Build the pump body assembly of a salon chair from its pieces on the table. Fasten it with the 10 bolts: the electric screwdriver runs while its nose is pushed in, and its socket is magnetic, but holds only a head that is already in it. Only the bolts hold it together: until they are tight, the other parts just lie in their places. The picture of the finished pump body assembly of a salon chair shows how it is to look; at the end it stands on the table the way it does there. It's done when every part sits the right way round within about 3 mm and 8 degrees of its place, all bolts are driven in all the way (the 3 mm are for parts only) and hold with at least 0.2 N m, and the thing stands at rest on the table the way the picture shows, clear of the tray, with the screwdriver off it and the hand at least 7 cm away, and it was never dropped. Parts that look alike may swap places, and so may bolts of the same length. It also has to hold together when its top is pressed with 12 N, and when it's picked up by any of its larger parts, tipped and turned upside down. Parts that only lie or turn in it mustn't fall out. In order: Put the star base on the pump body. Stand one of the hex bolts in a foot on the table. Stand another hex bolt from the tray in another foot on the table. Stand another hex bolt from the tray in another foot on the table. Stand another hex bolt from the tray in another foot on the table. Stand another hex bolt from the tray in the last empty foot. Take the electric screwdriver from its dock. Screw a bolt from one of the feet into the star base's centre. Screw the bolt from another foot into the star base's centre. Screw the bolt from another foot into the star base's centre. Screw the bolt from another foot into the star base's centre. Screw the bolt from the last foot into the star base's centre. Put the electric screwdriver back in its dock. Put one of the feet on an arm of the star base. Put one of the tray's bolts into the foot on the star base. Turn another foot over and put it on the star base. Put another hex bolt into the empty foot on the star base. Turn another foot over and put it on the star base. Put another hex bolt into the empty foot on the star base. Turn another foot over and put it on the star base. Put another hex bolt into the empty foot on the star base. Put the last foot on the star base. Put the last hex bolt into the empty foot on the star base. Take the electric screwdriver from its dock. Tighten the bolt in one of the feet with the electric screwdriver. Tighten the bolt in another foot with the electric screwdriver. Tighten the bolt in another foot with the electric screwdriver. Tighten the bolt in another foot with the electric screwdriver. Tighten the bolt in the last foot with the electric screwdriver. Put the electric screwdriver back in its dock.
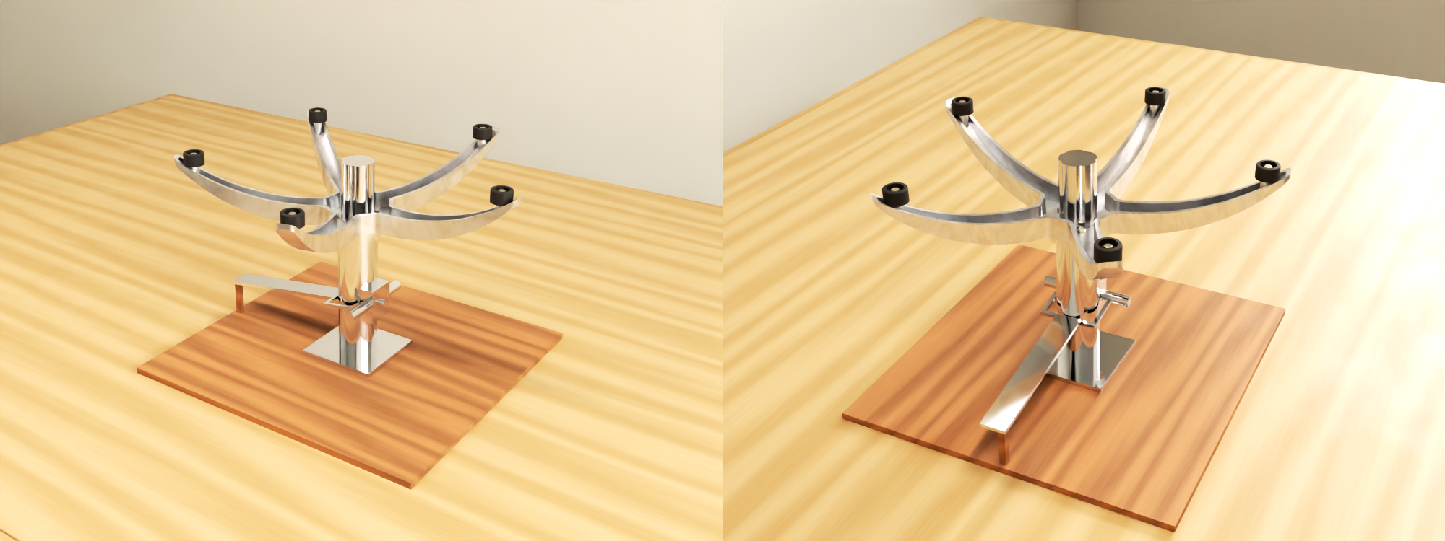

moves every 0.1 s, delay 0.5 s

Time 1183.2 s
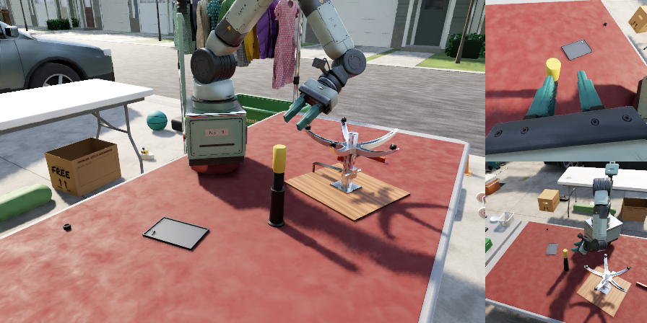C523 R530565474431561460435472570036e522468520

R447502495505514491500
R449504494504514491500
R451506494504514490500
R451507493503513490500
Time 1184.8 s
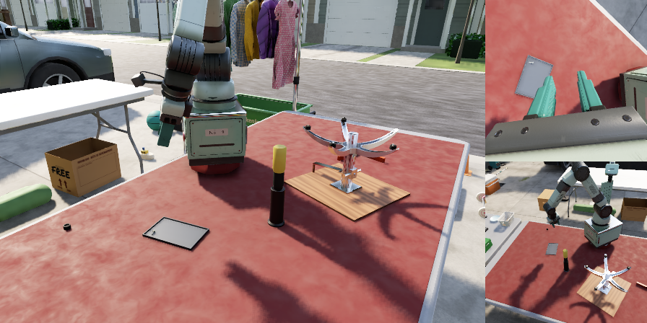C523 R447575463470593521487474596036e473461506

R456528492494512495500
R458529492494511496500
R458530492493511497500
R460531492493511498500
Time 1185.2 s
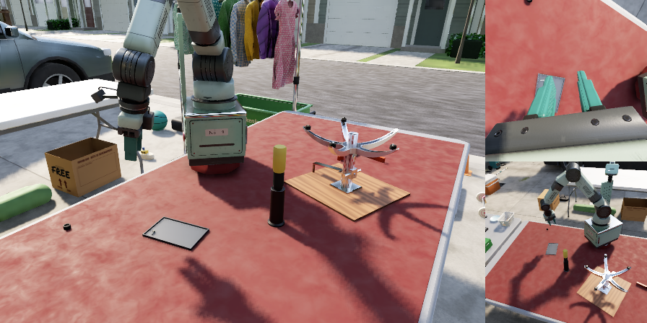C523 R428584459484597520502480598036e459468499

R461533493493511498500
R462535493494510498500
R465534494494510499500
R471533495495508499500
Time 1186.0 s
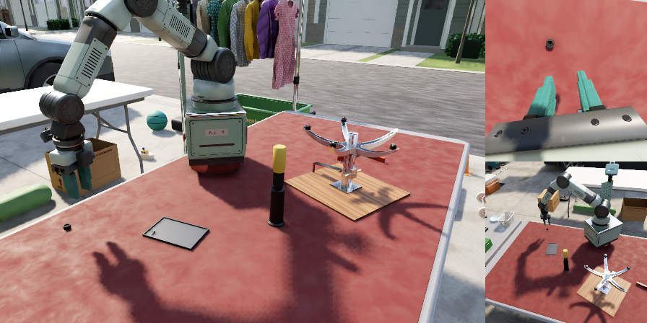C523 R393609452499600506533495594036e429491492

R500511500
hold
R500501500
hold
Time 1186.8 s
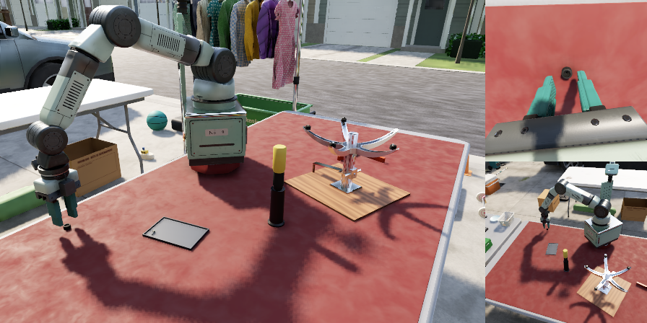C523 R383627450500600500542500591036e418507490

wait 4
R500501500500500500491
R500504500
R501507501
R501509501
R501509501
R500508500
R500507500
R500506500
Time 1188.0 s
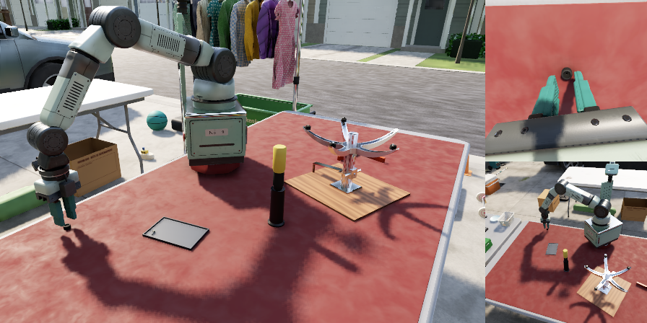C523 R383628450500600500542500591027e418507490

R500504500
R500502500
R500501500
hold
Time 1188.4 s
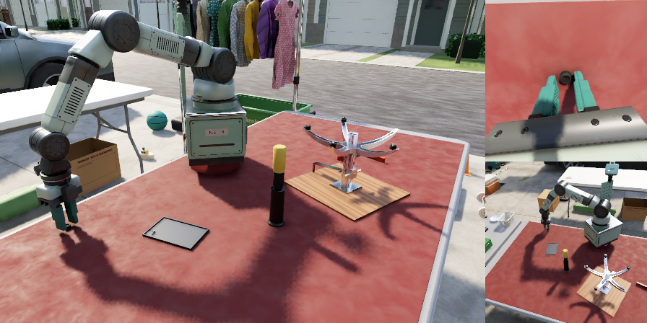C523 R383631451500600500542500591027e417509490

hold
hold
hold
hold
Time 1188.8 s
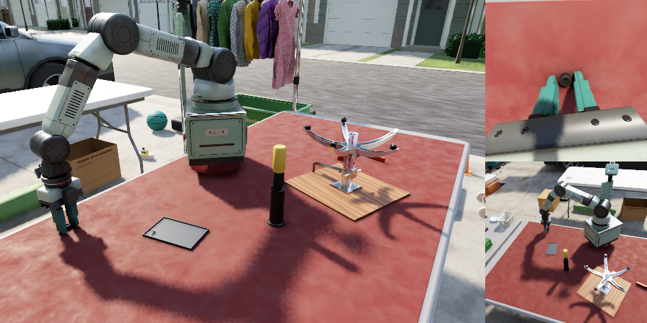C523 R383633451500600500542500591027e417511489

hold
hold
R500500500500500500496
hold
hold
R500500500500500500496
hold
R500500500500500500496
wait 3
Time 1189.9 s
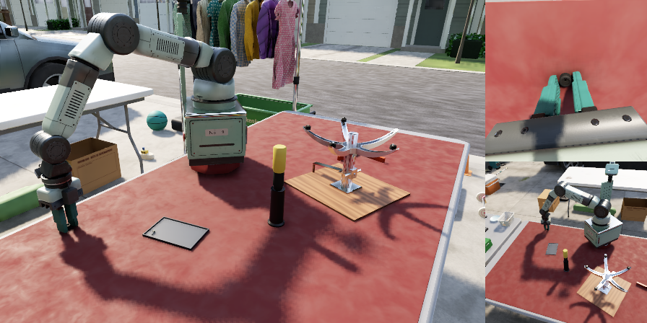C523 R383633451500600500542500591023e417511489

R500500500500500500496
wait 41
R500496500
R501491500
R504483500500501500500
R509477502500503500500
R515469504500505500500
R521464507501507500500
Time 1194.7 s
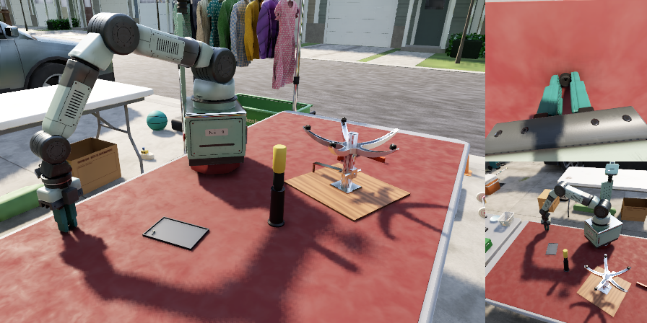C523 R383633451500600500542500591018e417511489

R528461509501508500500
R533462511500509500500
R537464512500511499500
R539467513501512499500
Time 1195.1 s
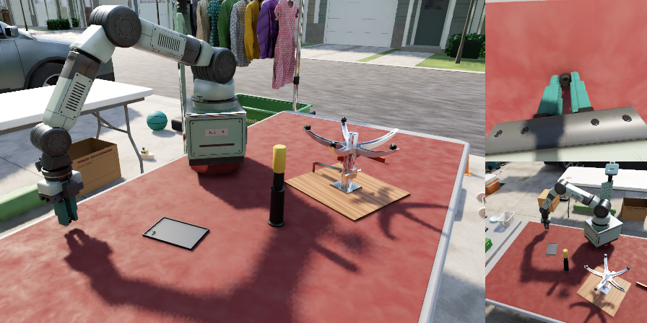C523 R385627451500600499544501590018e419505490

R543469513501512499500
R545470512500513500500
R545472512500513500500
R546472513501513500500
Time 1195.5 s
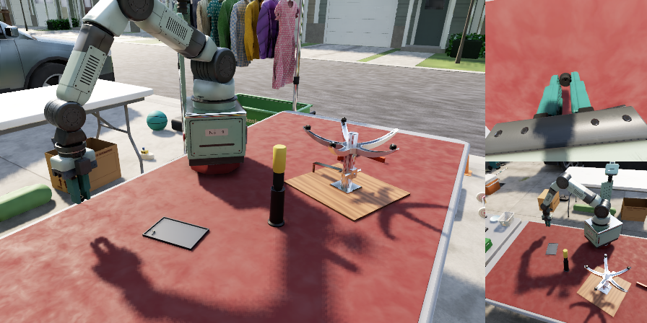C523 R396611455499600499553501585018e429488494

R545475513501514499500
R546476513500514499500
R548478513500514500500
R550480514501514500500
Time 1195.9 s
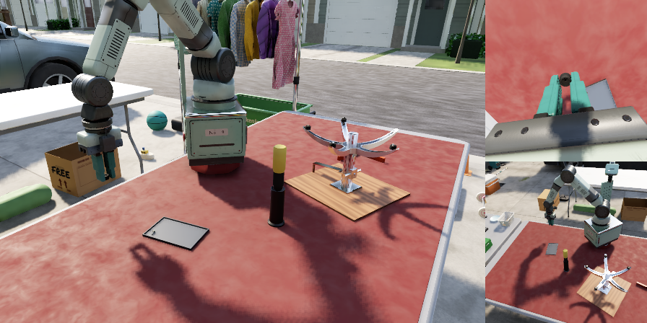C523 R412598460500600499567501574018e442474499

R549482514501514499500
R549482514500514499500
R550483514500515500500
R550484514501515500500
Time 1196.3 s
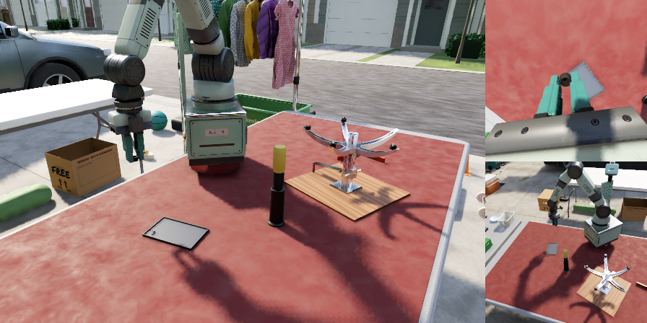C523 R431587466500600499581500559018e458463507

R551484514501515500500
R550484514500515499500
R551486514500516499500
R550488514500516500500
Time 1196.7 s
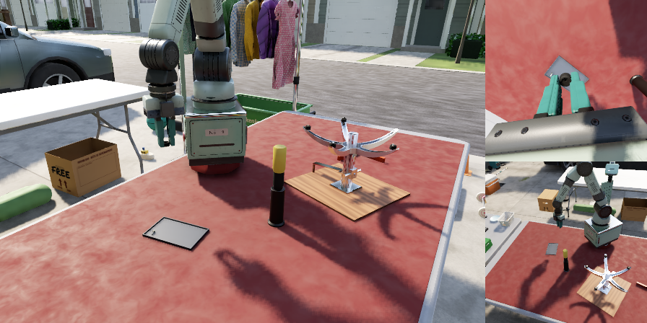C523 R452579472500600499591500541018e471455517

R550490514500515500500
R551491516500515499500
R550493516501515499500
R551494516501516499500
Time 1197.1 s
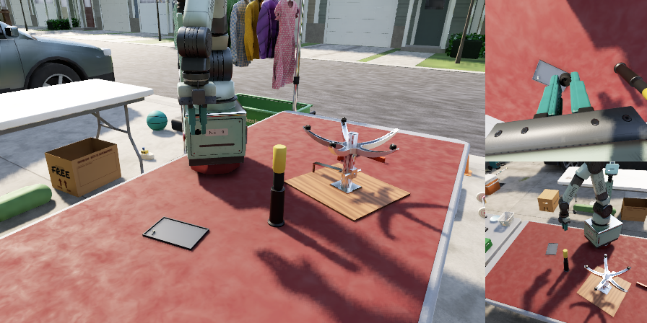C523 R473573478500600499598501521018e479451529

R551496515500516500500
R551497514500516500500
R552498514500516500500
R552498514500515499500
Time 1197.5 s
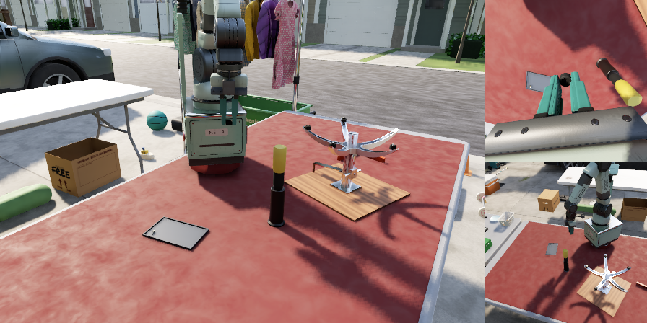C523 R493568484499600499600501500018e482449538

R553498514500515499500
R555498514500516499500
R552499514500516500500e522506493
R551500515500516500500
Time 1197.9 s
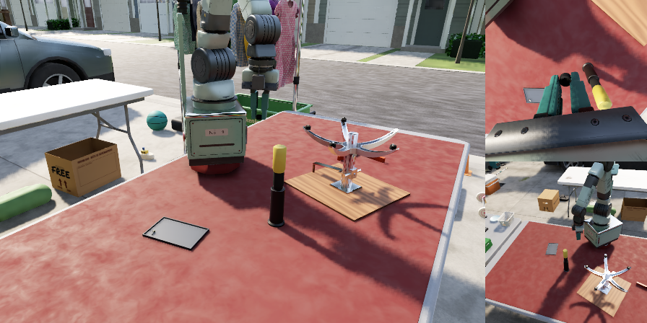C523 R515566491499600499597501477018e486449540

R550501514500516499500
R553502515500515499500
R553503515500515500500
R551504515500515500500
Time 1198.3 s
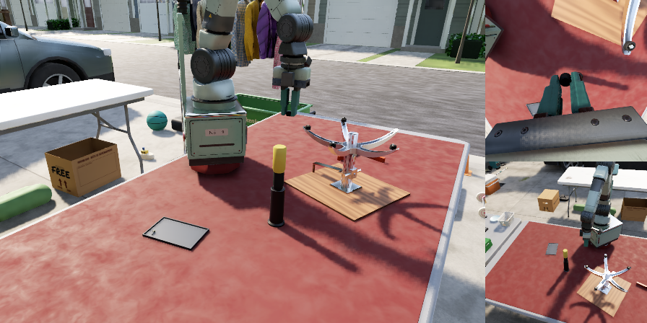C523 R536565497499600499590500456018e495450539

R552504515500516499500
R553504515500516499500
R553505515500515500500
R553507515500515500500
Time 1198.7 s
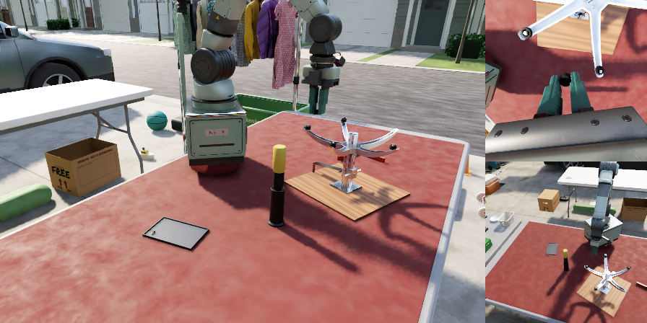C523 R558566504500600499578500437018e506454537

R552508515500515499500e535524504
R549508514499515499500
R548509514499515500500
R546511514500514500500
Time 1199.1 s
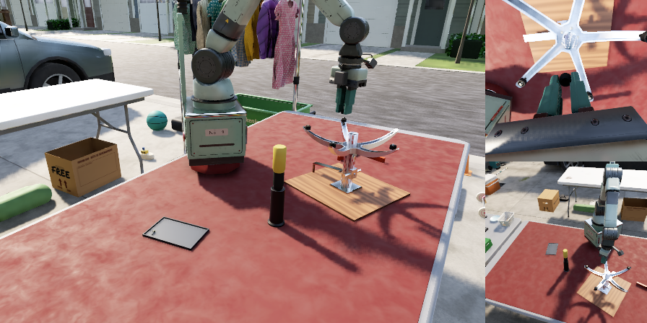C523 R580567510499600500562500421018e520460538

R539515512500511499500
R528517507500508499500
R517517504500505499500
R509515501500503500500
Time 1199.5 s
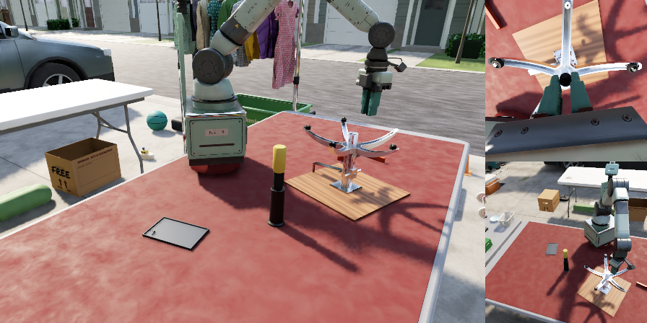C523 R601570517499600500543500410018e535470541

R504511500
R501507500
R500503500
hold
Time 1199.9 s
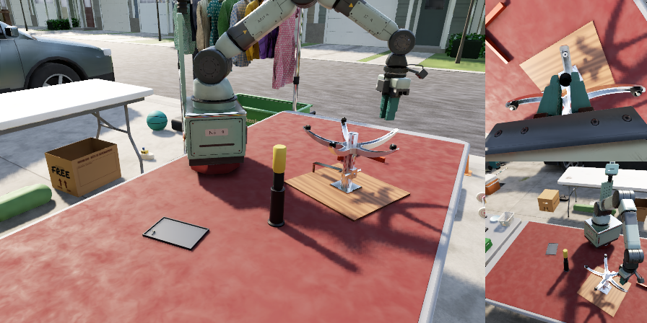C523 R617576522499600500528500404018e547482543

hold
hold
hold
hold
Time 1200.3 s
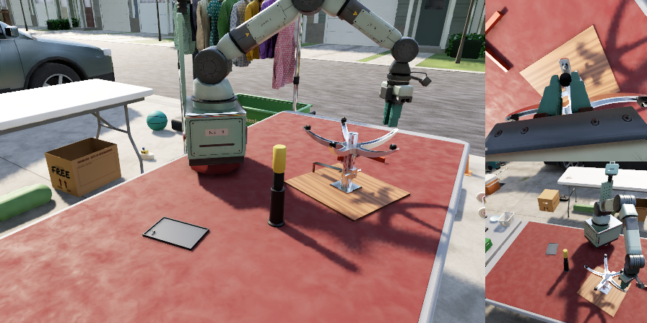C523 R619581522499600500525500403018e550486544

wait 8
R501502500
R502503500
R503504500
R503504501
R504504501
R504503501
R503503501
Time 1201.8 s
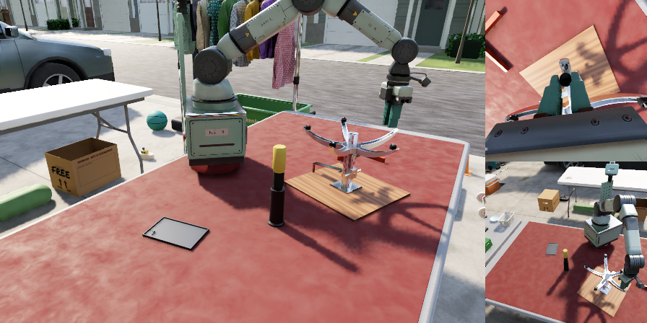C523 R619581522499600500525500403018e550486543

R502503501
R502503500
hold
hold
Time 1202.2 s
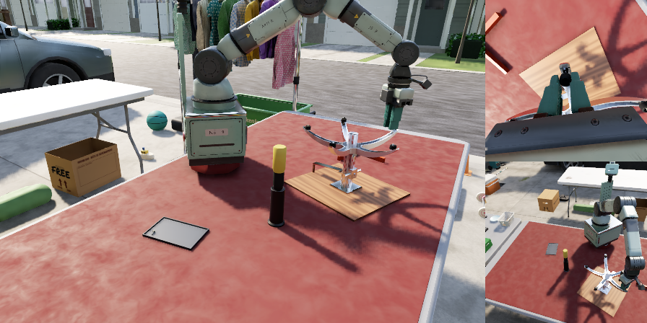C523 R621583523499600500525500403018e551488543

hold
R500500500
hold
hold
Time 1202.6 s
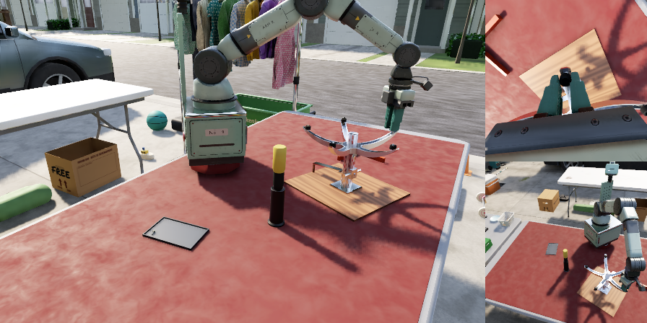C523 R622584523499600500525500403018e552489544

hold
hold
hold
hold
R501500500
R501500499
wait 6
